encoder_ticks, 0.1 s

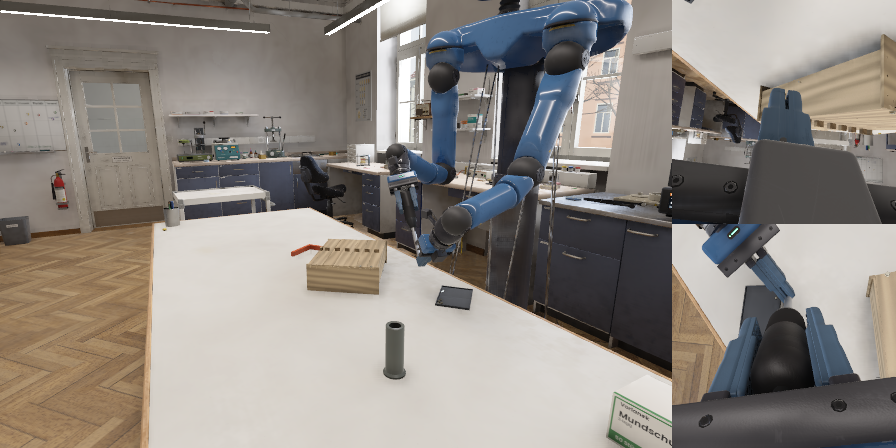R joints -3 -10 123 34 -84 150, 451 -71 260, 39 58 -71, 66 -72 -22, 36. L joints -5 22 57 43 -93 66, 499 24 115, -26 -66 -70, 91 -41 6, 1. Torso joints 786. Base. Camera 1428 722 501, -63 -74 -23, -76 65 -2
2016,1938,3449,2440,1096,3760,36,1988,2303,2692,2540,990,2804,1,786,0,0,2048

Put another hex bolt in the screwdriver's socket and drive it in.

2025,1944,3438,2462,1085,3647,28,1988,2303,2693,2542,989,2804,0,786,0,0,2048
